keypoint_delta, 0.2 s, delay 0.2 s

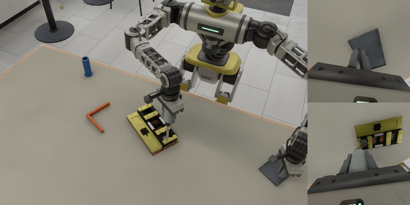R 59 836 693, 0 100 0, -55 0 83, 38. L 510 999 540, 0 100 0, 2 0 100, 10. Base. Camera 1799, 0 74 68, 100 0 0

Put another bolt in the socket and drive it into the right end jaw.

R500504500496500508507500492 L500500500 B500500500
